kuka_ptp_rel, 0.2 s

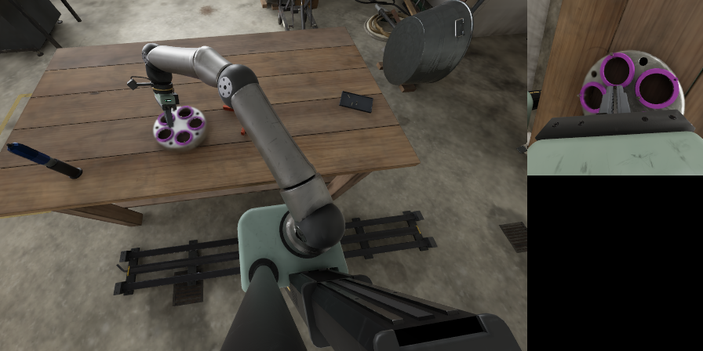R joints -22 65 38 48 -8 85 -71, 515 454 68, -43 19 -88, 83 47 -30, 6. Torso joints 404. Base. Camera -9 142 632, 40 -5 -91, -13 -99 0

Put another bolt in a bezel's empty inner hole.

PTP_REL {A1 0.03, A2 0.16, A3 -0.05, A4 0.31, A5 -0.04, A6 -0.43, A7 -0.07}
GRIP(0.0)
